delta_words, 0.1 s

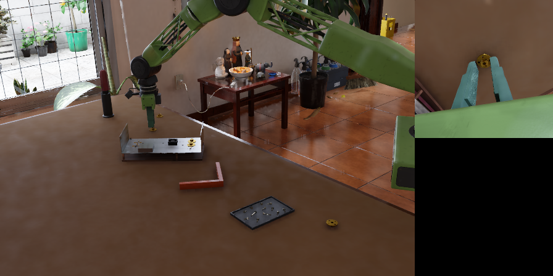R -246 708 1803, 0 100 0, -3 0 100, 23. Base. Camera 725, -2 39 92, 100 4 0

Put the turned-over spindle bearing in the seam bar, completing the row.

R up 7 away 1 ccw 9 close 3 B500500500
